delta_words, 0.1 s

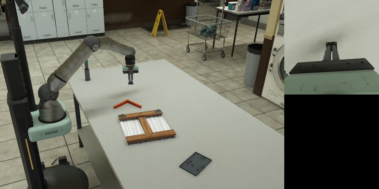R -80 829 1845, 1 100 0, 99 -1 14, 5. Base. Camera 919, 0 45 89, 100 0 0

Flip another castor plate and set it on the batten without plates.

R right 22 up 5 near 47 cw 8 tipleft 1 close 4
